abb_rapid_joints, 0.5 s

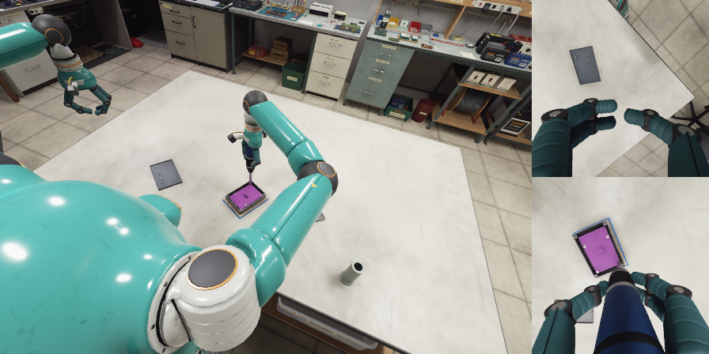R joints 86 35 -58 79 78 -96 14, 536 -66 925, 1 3 -100, 71 71 3, 27, tips 0 -23 144, 12 21 146, -12 21 146. L joints 50 96 -19 109 103 -102 -18, 382 420 1052, 0 0 -100, -64 77 0, 8, tips 0 13 129, 12 -12 131, -12 -12 131. Torso joints 466. Base. Camera -33 -307 1530, 64 20 -74, 38 -92 8
T_ROB_R: MoveAbsJ [86.4,35.0,-58.5,78.7,78.3,-96.0,13.6], vmax, fine, tool0;
T_ROB_R: g_MoveTo 26.7;
T_ROB_R: Set_thumb [0.0,-22.5,144.3];
T_ROB_R: Set_index [11.5,21.3,146.1];
T_ROB_R: Set_middle [-11.5,21.4,145.7];
T_ROB_L: MoveAbsJ [49.7,96.3,-19.3,109.1,102.9,-102.0,-18.3], vmax, fine, tool0;
T_ROB_L: g_MoveTo 8.2;
T_ROB_L: Set_thumb [0.0,13.1,129.4];
T_ROB_L: Set_index [11.5,-11.8,131.1];
T_ROB_L: Set_middle [-11.5,-12.5,130.9];
Set_torso [466.1];
Set_base [0.0,0.0,0.0];

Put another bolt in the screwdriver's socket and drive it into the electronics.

T_ROB_R: MoveAbsJ [86.1,34.9,-58.6,78.7,78.2,-95.7,13.6], vmax, fine, tool0;
T_ROB_R: g_MoveTo 12.0;
T_ROB_R: Set_thumb [0.0,8.2,129.5];
T_ROB_R: Set_index [11.5,-3.7,135.2];
T_ROB_R: Set_middle [-11.5,-3.6,134.9];
T_ROB_L: MoveAbsJ [49.8,96.2,-19.3,109.0,102.8,-102.1,-18.3], vmax, fine, tool0;
T_ROB_L: g_MoveTo 8.4;
T_ROB_L: Set_thumb [0.0,13.3,129.5];
T_ROB_L: Set_index [11.5,-11.9,131.1];
T_ROB_L: Set_middle [-11.5,-12.6,130.8];
Set_base [0.0,-0.2,0.0];
